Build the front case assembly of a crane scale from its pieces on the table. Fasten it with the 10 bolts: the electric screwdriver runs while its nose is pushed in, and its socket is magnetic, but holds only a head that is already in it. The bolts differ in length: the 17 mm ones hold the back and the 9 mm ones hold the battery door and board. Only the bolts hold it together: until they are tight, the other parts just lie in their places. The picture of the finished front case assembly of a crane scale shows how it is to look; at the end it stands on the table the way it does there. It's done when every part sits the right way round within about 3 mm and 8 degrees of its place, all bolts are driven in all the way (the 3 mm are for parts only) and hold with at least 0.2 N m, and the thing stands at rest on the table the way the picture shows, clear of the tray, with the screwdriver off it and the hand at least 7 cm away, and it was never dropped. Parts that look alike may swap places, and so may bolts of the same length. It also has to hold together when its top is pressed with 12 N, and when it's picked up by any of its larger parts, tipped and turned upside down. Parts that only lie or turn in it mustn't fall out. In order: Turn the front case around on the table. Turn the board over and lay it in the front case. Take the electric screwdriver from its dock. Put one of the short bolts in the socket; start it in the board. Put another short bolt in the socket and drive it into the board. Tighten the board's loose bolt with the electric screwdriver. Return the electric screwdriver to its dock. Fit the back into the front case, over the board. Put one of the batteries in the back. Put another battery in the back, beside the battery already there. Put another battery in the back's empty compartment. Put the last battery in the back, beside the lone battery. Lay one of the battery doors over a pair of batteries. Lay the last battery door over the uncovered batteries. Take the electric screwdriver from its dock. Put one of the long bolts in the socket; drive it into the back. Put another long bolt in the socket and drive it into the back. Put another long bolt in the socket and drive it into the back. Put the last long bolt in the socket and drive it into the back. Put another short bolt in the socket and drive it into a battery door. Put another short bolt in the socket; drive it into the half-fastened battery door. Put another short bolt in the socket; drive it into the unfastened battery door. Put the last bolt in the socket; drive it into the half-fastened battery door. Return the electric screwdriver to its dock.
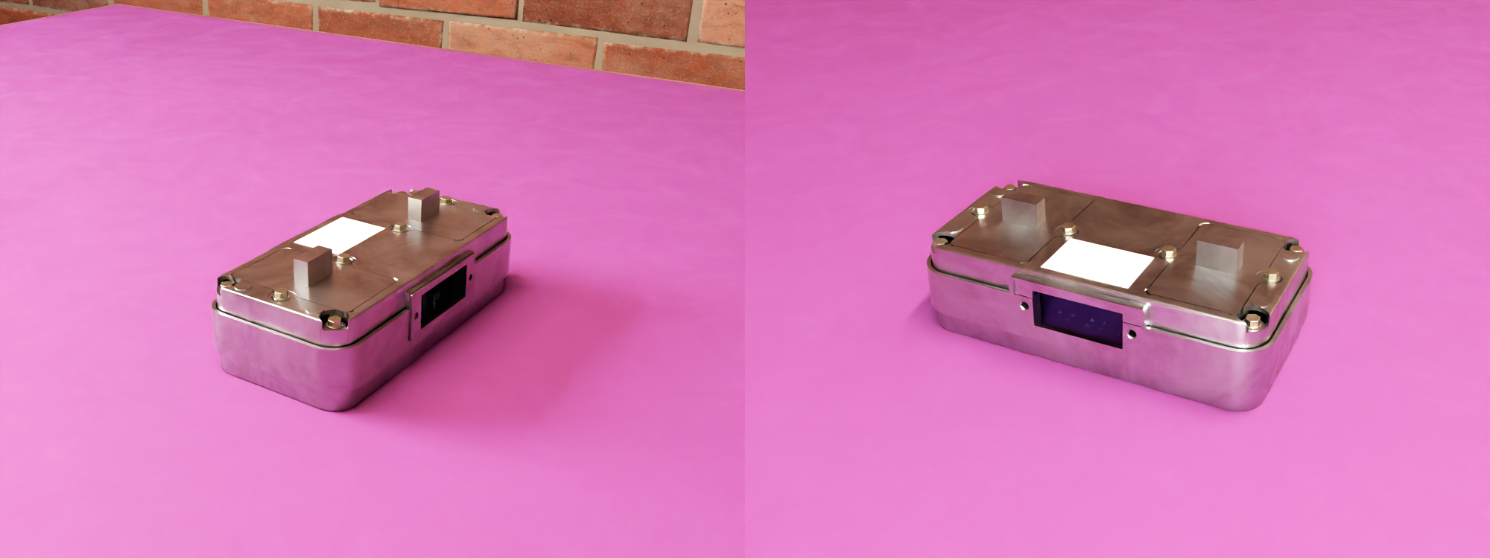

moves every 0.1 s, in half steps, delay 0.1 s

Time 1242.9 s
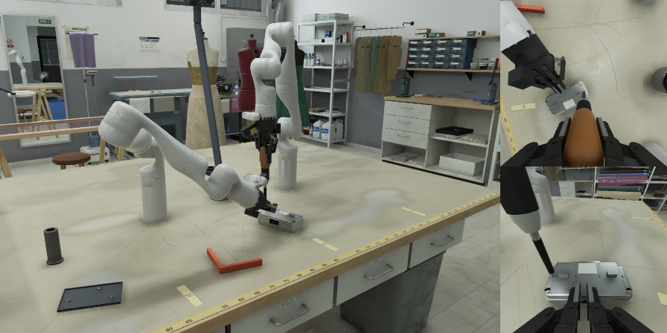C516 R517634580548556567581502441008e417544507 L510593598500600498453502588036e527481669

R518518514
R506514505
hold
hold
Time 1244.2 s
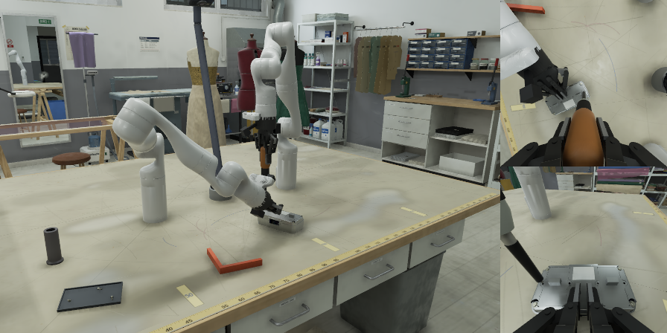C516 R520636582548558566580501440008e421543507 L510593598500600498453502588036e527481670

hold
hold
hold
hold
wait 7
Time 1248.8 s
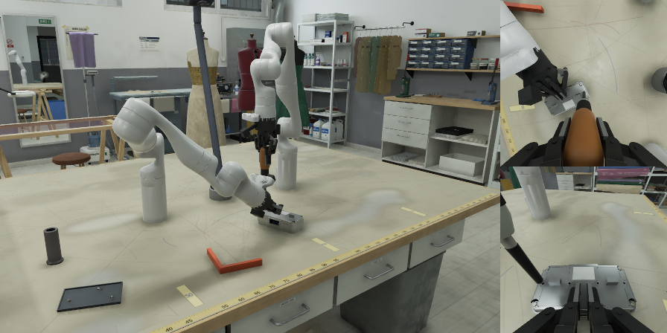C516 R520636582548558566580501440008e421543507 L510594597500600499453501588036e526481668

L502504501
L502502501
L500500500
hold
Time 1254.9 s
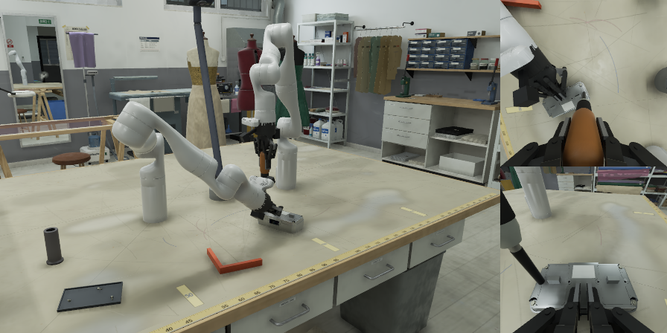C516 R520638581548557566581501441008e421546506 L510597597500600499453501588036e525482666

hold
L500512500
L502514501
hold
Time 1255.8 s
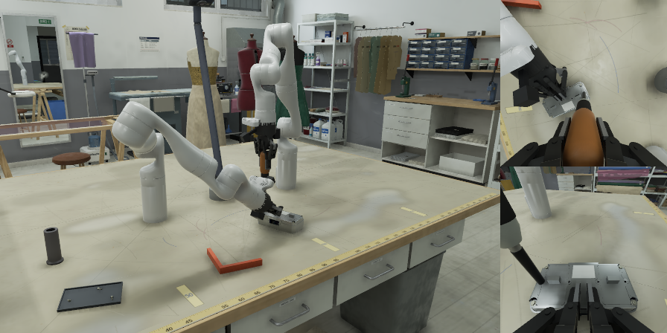C516 R520638581548557566581501441008e421546506 L510597597500600499453501588036e525482666

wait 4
Re473568475 Le508500493
hold
hold
hold
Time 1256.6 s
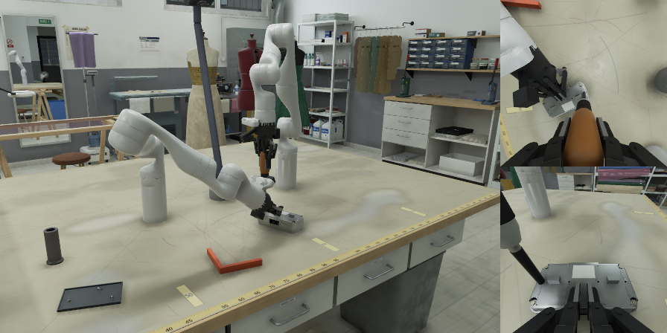C516 R520638581548558566581501441008e417552504 L510597597500600499453501588036e527482666

hold
hold
hold
hold
hold
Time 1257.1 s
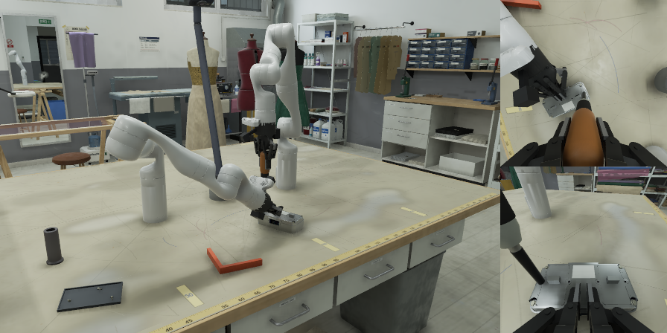C516 R520638581548557566581501441008e417554503 L510597597500600499453501588036e527482666

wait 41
R499514502
hold
hold
hold
hold
hold
hold
hold
hold
hold
hold
hold
hold
hold
hold
hold
hold
hold
hold
hold
hold
hold
hold
hold
hold
hold
hold
hold
hold
hold
hold
hold
hold
hold
hold
hold
hold
hold
hold
hold
L500506500
L500496500
L500486500
L502478501
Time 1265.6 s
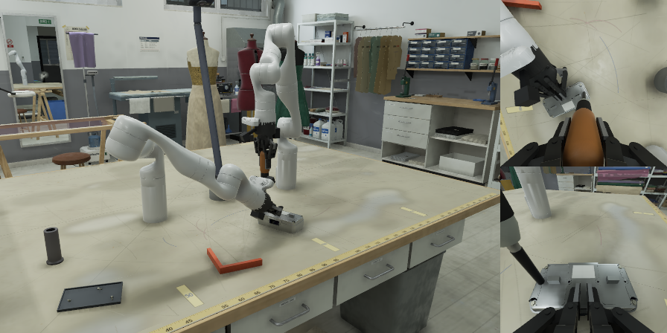C516 R520638581548557566580501441008e416554503 L510596597500600499453501588036e527482666

L500458500
L499442497
R499506502 L500448500
R499494502 L500460500
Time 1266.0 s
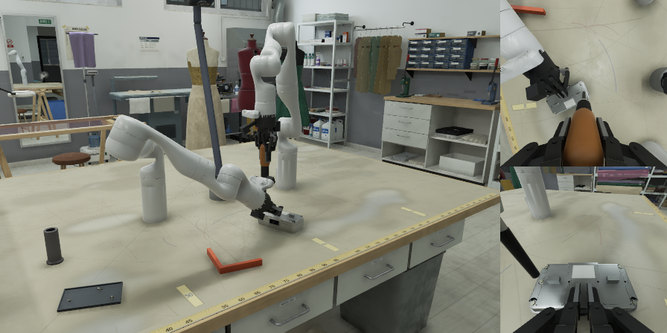C516 R520638581548557566580501441008e417554503 L510587597500600498453501588036e528481670

R494486495 L500478500
R487478482 L500490500
R475470462
R464462452501502503500
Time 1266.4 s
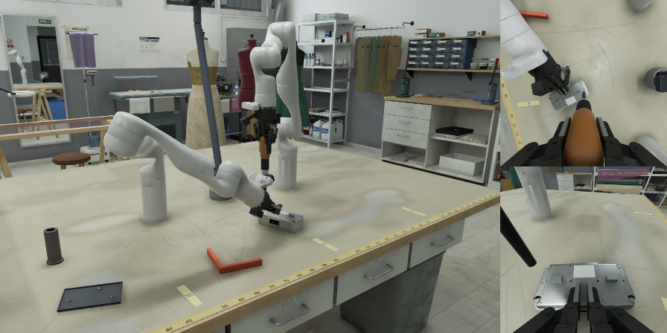C516 R518634579548558566580501440008e411550504 L510584597500600499453501588036e528480671

R456466437503512515500
R451476430506524528500
R454492429512536538500
R461510437515542544500
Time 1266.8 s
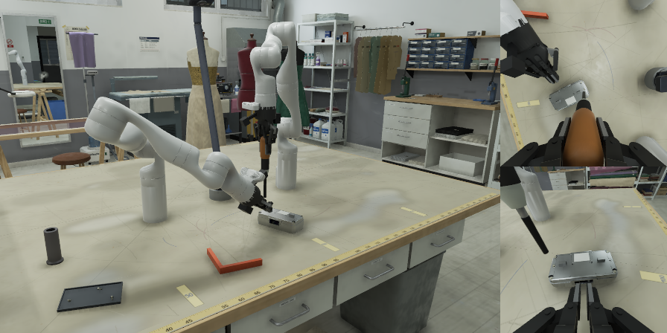C516 R508628565548563561571514431008e400537509 L510584597500600499453501588036e528480671

R465518441519546546500
R465518441518548543500
R461516441518550543500
R458514442516550542500
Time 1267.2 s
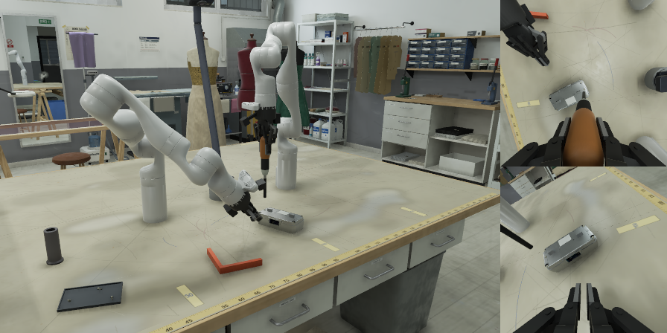C516 R499631553546570554534543416008e400525516 L510584597500600499453501588036e528480671

R456514441516550540500
R453516442516552540500
R452514441516554538500
R450510445515554537500
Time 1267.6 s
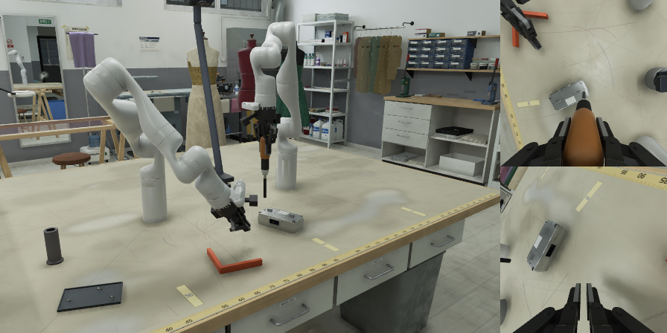C516 R489634540544577546485557419008e402515522 L510584597500600499453501588036e528480671

R446510443513554536500
R446508443514554534500
R442508443515556532500
R441508445513558531500
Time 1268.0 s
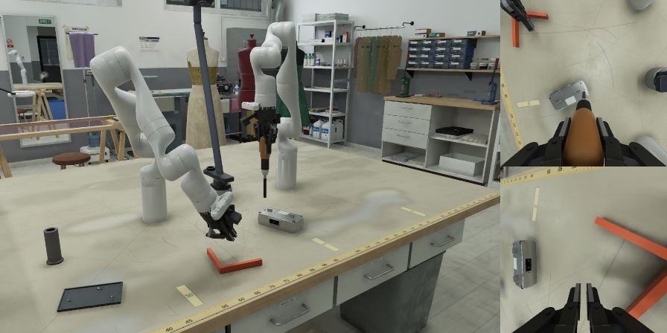C516 R477636529540583538441555441008e405508529 L510584597500600499453501588036e528480671

R440508446511558531500
R440508446511558531500
R437508447509560530500
R436508449509560527500
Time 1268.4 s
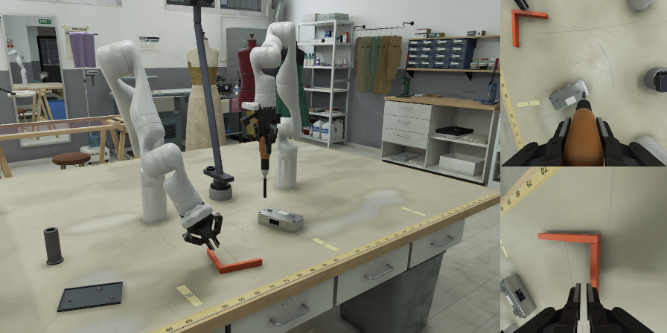C516 R464637517536589529412542480008e408503533 L510584597500600499453501588036e528480671

R434506450509560525500
R432506449508562524500
R430504453508562524500
R429502454506562523500
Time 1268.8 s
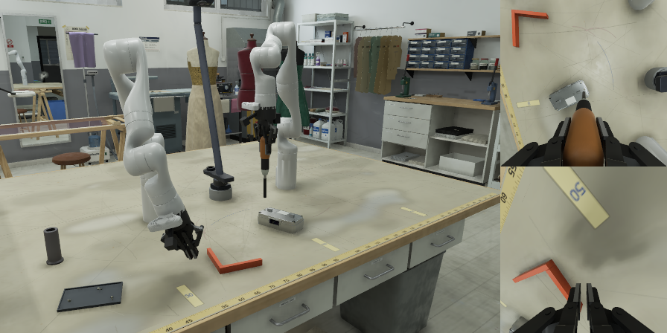C516 R452638508531593521406527520008e410502535 L510584597500600499453501588036e528480671

R426502455504564522500
R427502458505564521500
R424504460504564518500
R423504462502564517500
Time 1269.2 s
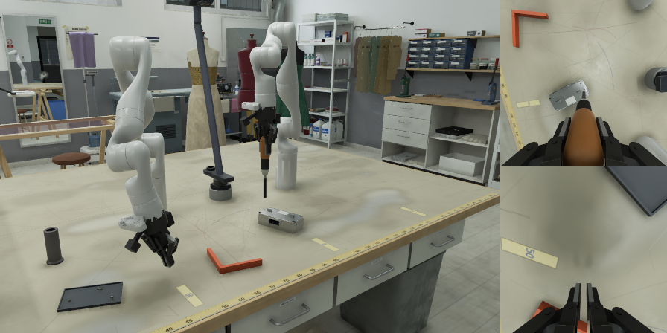C516 R435638498523597511427510568008e414501537 L510584597500600499453501588036e528480671

R422502464502564517500
R421498466502564517500
R421498470501566516500
R423496471499566515500
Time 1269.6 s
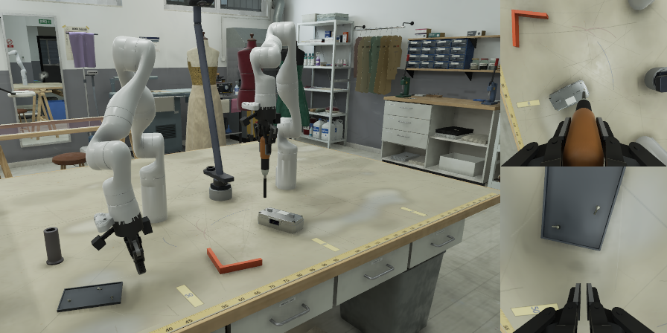C516 R418639490515599503467502594008e417501536 L510584597500600499453501588036e528480671

R425496475498562512500
R431496478498556512500
R447504484500544509500
R467512490499526506500
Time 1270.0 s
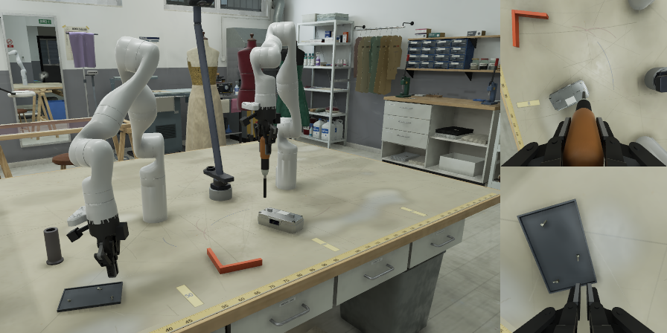C516 R405638485507600498507502600008e418502535 L510584597500600499453501588036e528480671

R482512495500512504500
R496504500499504502500
hold
R500500500
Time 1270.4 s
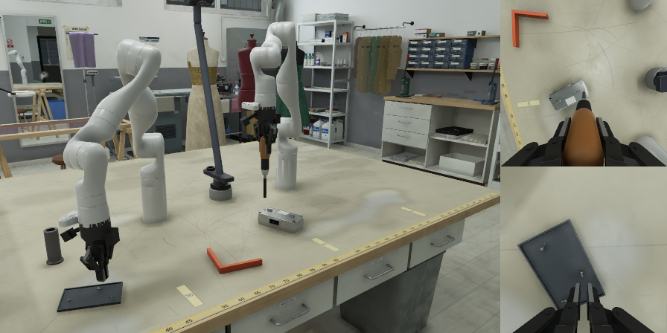C516 R400640483504600497520502598008e419504534 L510584597500600499453501588036e528480671

hold
hold
hold
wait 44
R500506500500494500500
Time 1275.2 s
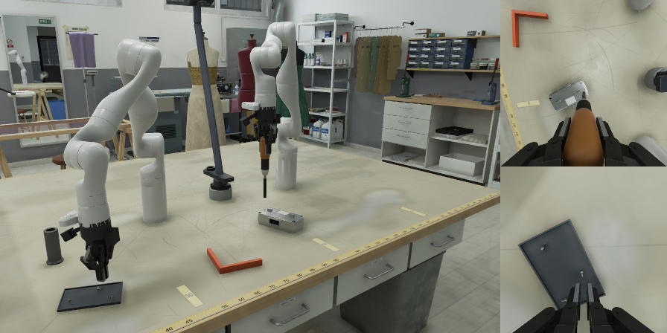C516 R400640483504600497520502598008e419504534 L510584597500600499453501588036e528480671

R500514500500486500500
R498520499500480500500
R499518497500480500500
R499512497500486500500
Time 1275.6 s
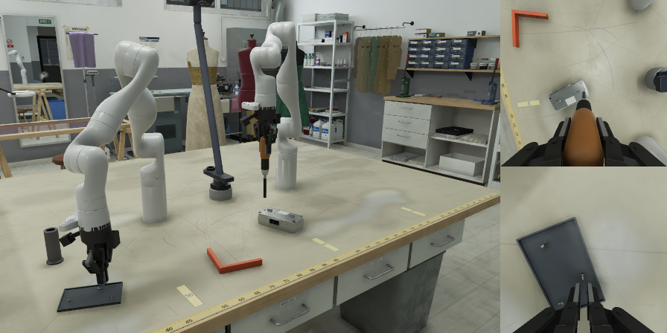C516 R400643483504600497507502600008e418506532 L510584597500600499453501588036e528480671

R498506499
hold
hold
hold
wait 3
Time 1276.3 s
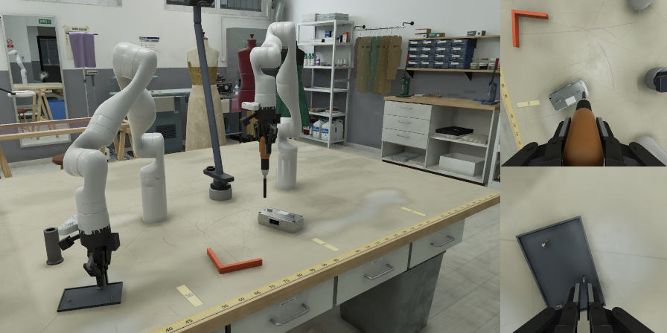C516 R400644483504600497505502600008e417506531 L510584597500600499453501588036e528480671

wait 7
R502502501
R502504501
R501508503
R502510501
R500512500
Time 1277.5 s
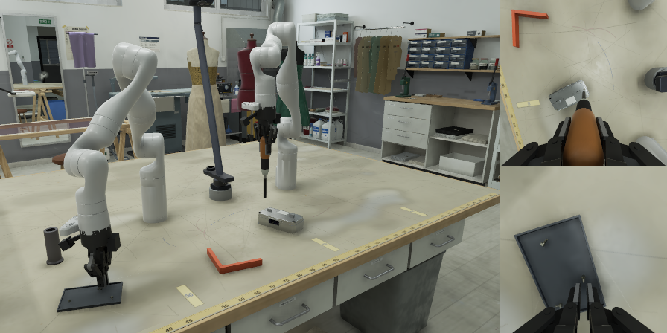C516 R400645483504600498505502600008e417507530 L510584597500600499453501588036e528480671

R500510500
R498508499
R500506500
R500504500
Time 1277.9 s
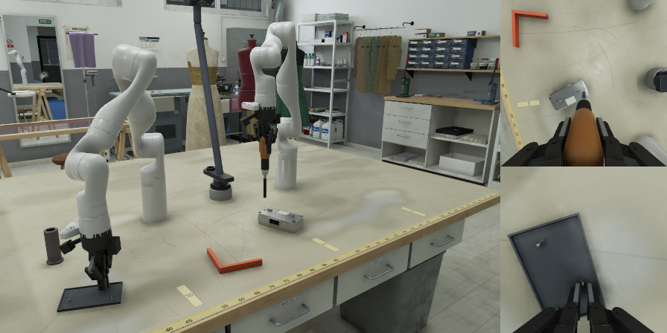C516 R400647483504600497505502600008e417508529 L510584597500600499453501588036e528480671

hold
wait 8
R500502500500500500492
hold
hold
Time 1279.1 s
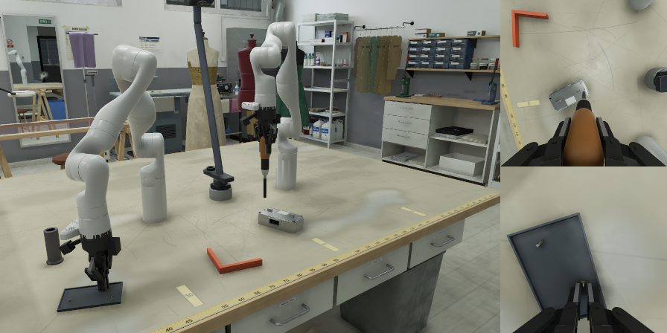C516 R400647483504600498505502600002e417508530 L510584597500600499453501588036e528480671

hold
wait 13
R500500500
R500496500
R500490500
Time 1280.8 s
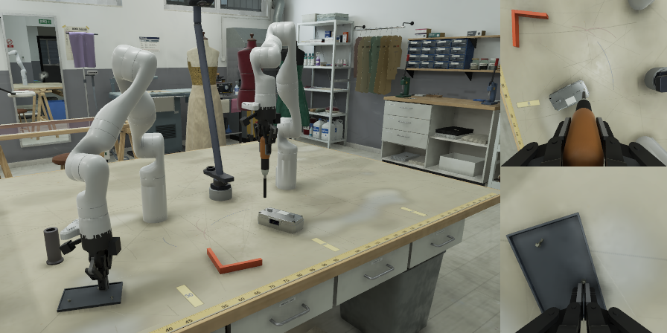C516 R400647484504600498505502600002e417508530 L510584597500600499453501588036e528480671

R499478497
R499472497
R499470497
R500478500
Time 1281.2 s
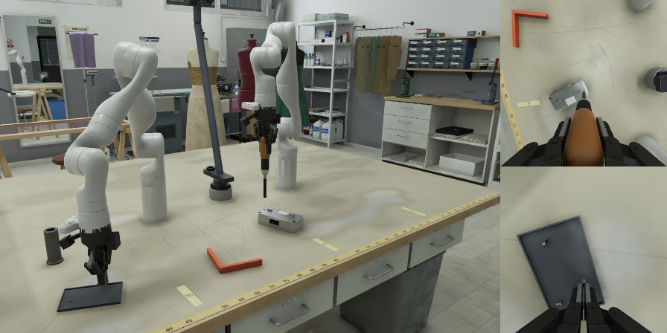C516 R400642483504600497505503600002e417505532 L510584597500600499453501588036e528480671

R500488500
hold
R500500500
hold
Re507502499
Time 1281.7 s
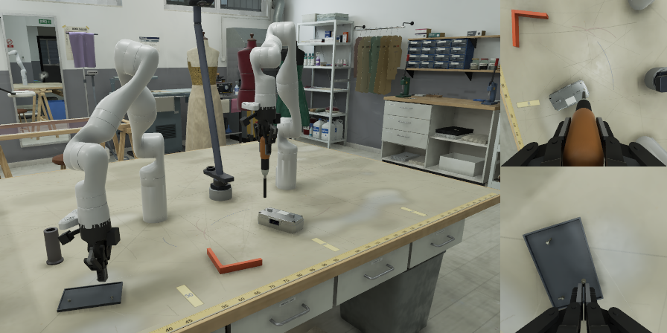C516 R400640483504600497505503600002e418504533 L510584597500600499453501588036e528480671

hold
hold
hold
hold
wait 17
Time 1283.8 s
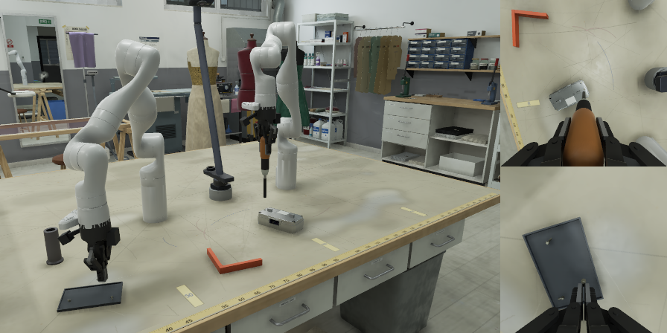C516 R400640483504600497505503600002e419504533 L510584597500600499453501588036e528480671

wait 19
R500494500500498500500
R503482504500494500500
R508476506500484500500
R519486519500462500500
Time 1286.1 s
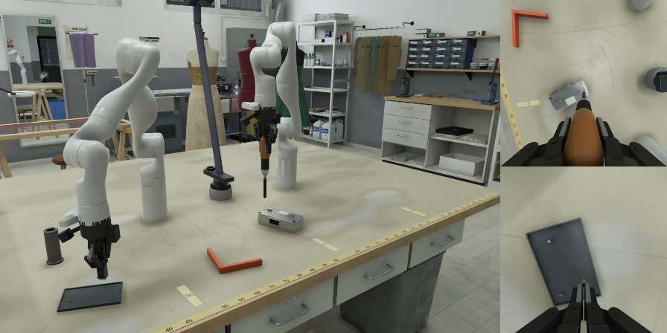C516 R401637484504600497499503600002e418502535 L510584597500600499453501588036e528480671

R527498530500444500500
R530498534500436500500
R531498536500432500500
R531500536500432500500
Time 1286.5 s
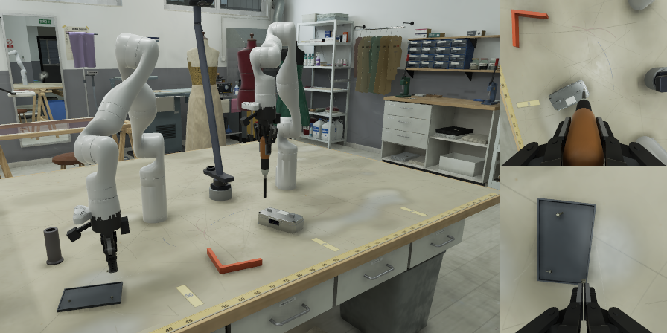C516 R407637491505600500454503589002e417498540 L510584597500600499453501588036e528480671

R531502536500432500500
R531500536500432500500
R533500537500432500500
R533500537500432500500
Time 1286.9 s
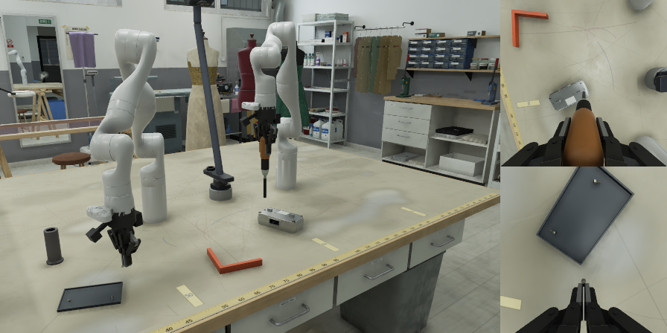C516 R413637499504600502416502555002e415495544 L510584597500600499453501588036e528480671

R533500535500432500500
R532500534500432500500
R531502536500432500500
R532500534500432500500
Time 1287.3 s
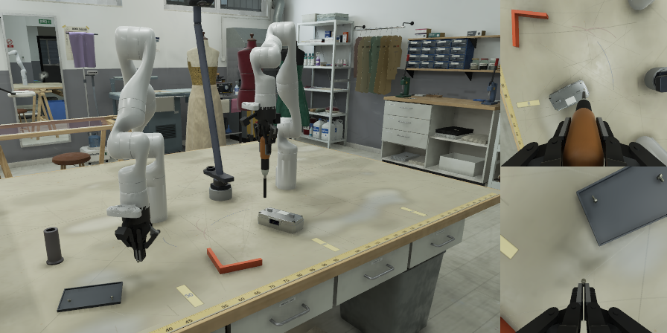C516 R419637507502600504400502506002e414493547 L510584597500600499453501588036e528480671

R534500535501430498500
R533500535501430498500
R531500536500432500500
R533498535500432500500
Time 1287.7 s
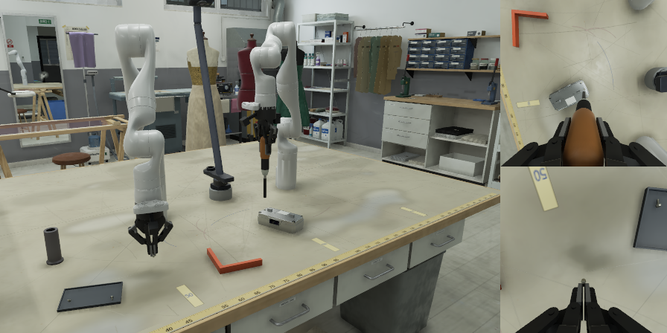C516 R426637514500600505411503455002e414491550 L510584597500600499453501588036e528480671

R533500535500432500500
R533502537500432500500
R533500537500432500500
R533500537500432500500
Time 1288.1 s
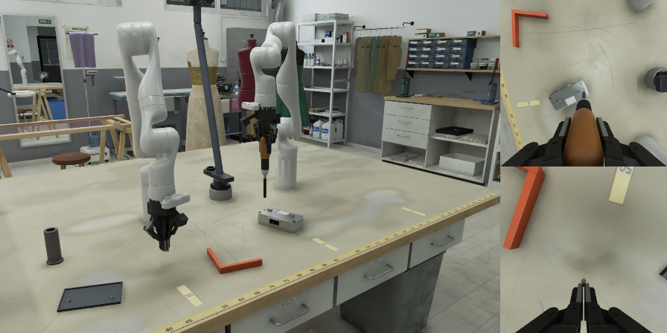C516 R433637521498600504445502417002e415490552 L510584597500600499453501588036e528480671

R534500535501432498500
R533502537499432497500
R534500538498432495500
R539500543500432491500
